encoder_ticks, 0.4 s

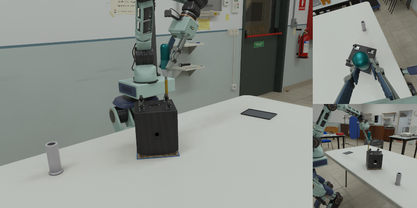R joints 31 22 32 88 134 -79 -80, 519 -218 1076, -2 -55 -83, -100 0 2, 34. Torso joints 278. Base. Camera 1321 -838 1216, -79 55 -28, 59 81 -5
2401,2300,2408,3044,3572,1154,1140,34,278,0,0,2048

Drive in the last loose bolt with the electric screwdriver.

2395,2305,2409,3038,3569,1149,1145,25,278,0,0,2048
